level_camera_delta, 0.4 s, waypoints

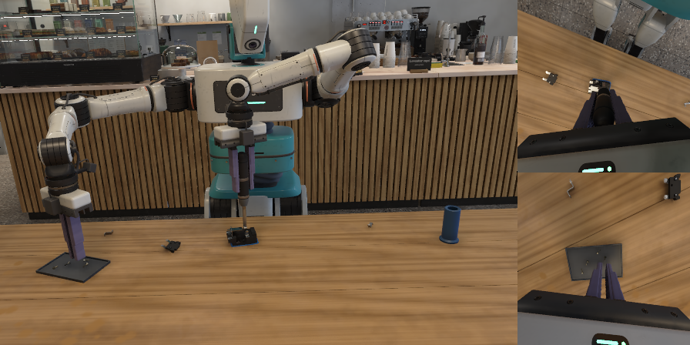R -461 505 909, 0 100 1, 83 0 -55, 9. L -57 401 1057, -1 100 0, 88 0 48, 31. Base. Camera 552, -1 33 95, 100 4 0

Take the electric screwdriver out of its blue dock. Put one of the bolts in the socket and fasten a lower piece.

R500500500500500500501 L500504500500500500490 B500500500
